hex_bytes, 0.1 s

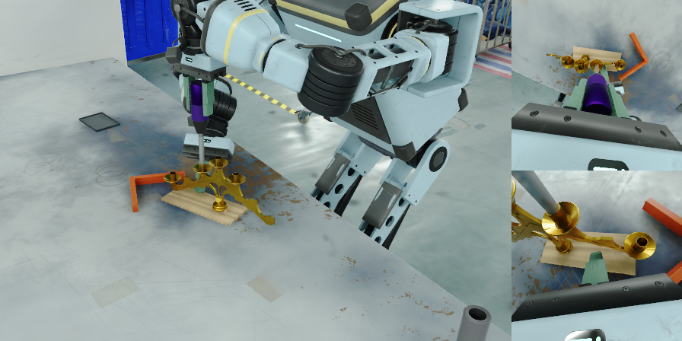R -126 657 1112, -18 71 -68, -97 0 26, 0. L -114 441 1075, 0 100 0, -78 0 62, 36. Base. Camera 1442, 0 48 88, 100 -1 0

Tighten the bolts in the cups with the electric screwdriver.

800800800800800800FFF8017FF805800800800FF3800800800
